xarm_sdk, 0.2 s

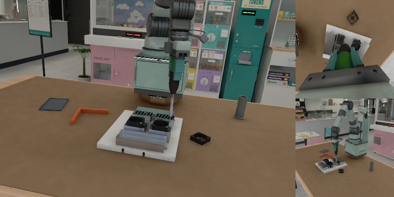R 376 95 232, 0 0 -100, 89 45 0, 37. Camera 1210 152 428, -93 -17 -33, -20 98 7
arm.set_servo_cartesian([375.9, 94.6, 232.1, 179.9, 0.0, 117.0])
arm.set_gripper_position(333)

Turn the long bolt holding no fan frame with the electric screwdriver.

arm.set_servo_cartesian([376.0, 94.6, 234.1, 179.9, 0.0, 120.0])
arm.set_gripper_position(0)
